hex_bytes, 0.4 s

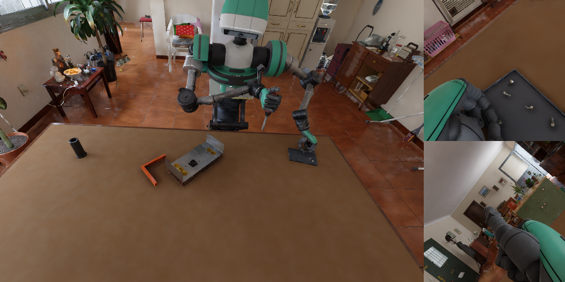R 335 386 681, 83 -9 -55, -56 -12 -82, 0, tips 66 94 80, 21 36 68, 5 32 58, -11 29 54, -27 36 67. L 574 750 760, -15 96 -21, -91 -6 41, 0, tips 18 -39 106, 19 -52 107, 6 -44 69, -10 -41 61, -22 -40 56. Base. Camera 1515, 5 68 74, 100 -7 0

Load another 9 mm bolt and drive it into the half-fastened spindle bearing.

800800800800800800FFF80080080080080080080080080080080080080080080081A8067A3800800800FFF8008008008008008008027FD80E8017FE80C809800812800800800
